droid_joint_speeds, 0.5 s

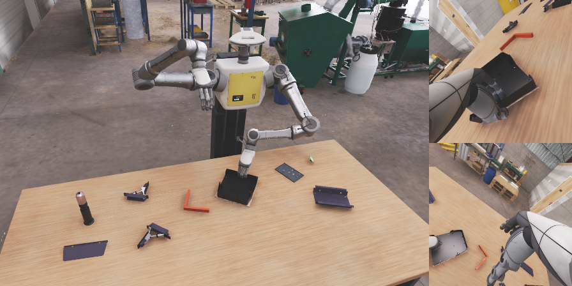R joints 59 93 -10 116 -85 99 -138, 444 -341 1287, 0 0 -100, 100 0 0, 104, tips 9 -10 133, 25 112 135, 7 113 135, -11 113 131. L joints 58 23 -94 116 15 -73 82, 457 -114 798, 0 -1 -100, -80 60 -1, 23, tips 15 -31 134, 25 -70 136, 6 -70 135, -11 -71 131. Torso joints 731. Base. Camera 1574 -661 1892, -77 25 -58, 29 96 4

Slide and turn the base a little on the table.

[0.00, 0.00, 0.00, 0.00, 0.00, 0.00, 0.00, 0.00, 0.000, 0.000, 0.000, 0.000, 0.000, 0.000, 0.000, 0.000, 0.000, 0.000, 0.000, 0.000, 0.00, 0.00, 0.00, 0.00, 0.00, 0.00, 0.00, 0.93, 0.003, -0.013, 0.000, 0.000, 0.023, -0.002, 0.000, 0.019, 0.000, 0.000, 0.019, 0.000, 0.000, 0.000, 0.000, 0.000]
